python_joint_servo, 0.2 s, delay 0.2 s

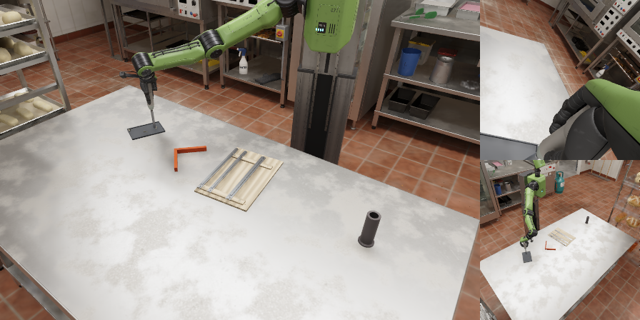R joints 40 49 37 -105 109, 361 -673 148, -3 2 -100, -88 -48 2, 21, tips 16 21 124, 24 57 125, 6 58 125, -11 43 56. Torso joints 737. Base. Camera 1529 183 845, -75 -29 -59, -35 94 0
arm.servo_j([0.706, 0.859, 0.637, -1.827, 1.899])
arm.gripper.move(0.021)
arm.move_thumb(0.016, 0.021, 0.124)
arm.move_index(0.024, 0.057, 0.125)
arm.move_middle(0.006, 0.058, 0.125)
arm.move_ring(-0.011, 0.043, 0.056)
torso.move(0.737)
base.move(0.000, 0.000, 0.000)

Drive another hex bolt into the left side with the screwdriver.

arm.servo_j([0.724, 0.857, 0.615, -1.843, 1.934])
arm.gripper.move(0.006)
arm.move_thumb(0.016, 0.040, 0.120)
arm.move_index(0.023, 0.049, 0.122)
arm.move_middle(0.006, 0.049, 0.120)
arm.move_ring(-0.010, 0.043, 0.056)
